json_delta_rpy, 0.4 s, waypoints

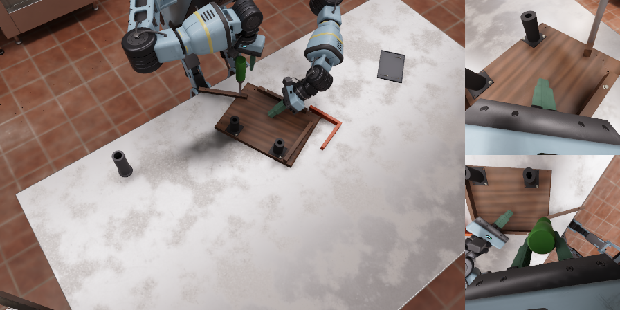R 426 -137 969, -1 0 -100, -78 -62 1, 40. L 546 -96 792, -23 -71 -67, -81 52 -27, 0. Base. Camera 1117 -696 1961, -39 29 -88, 59 81 1

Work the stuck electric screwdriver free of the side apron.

{"right": {"position": {"x": 1.3, "y": 4.1, "z": -2.3}, "rotation": {"roll": 0.0, "pitch": 0.0, "yaw": 17.2}, "grip": 0.36}, "left": {"position": {"x": -1.7, "y": 2.1, "z": -17.8}, "rotation": {"roll": 1.7, "pitch": 0.2, "yaw": 0.0}}}
